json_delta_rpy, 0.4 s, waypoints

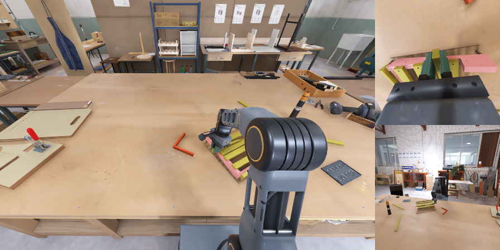R 475 28 845, -9 14 -99, 86 51 0, 13. Base. Camera 25 167 1382, 76 1 -65, 1 -100 0

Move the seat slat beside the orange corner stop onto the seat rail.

{"arm": {"position": {"x": 0.2, "y": -0.5, "z": 20.3}, "rotation": {"roll": -4.2, "pitch": -2.9, "yaw": 0.1}, "grip": 0.00}, "base": {"forward": 0.3, "left": 0.0, "turn_left": 0.0}}
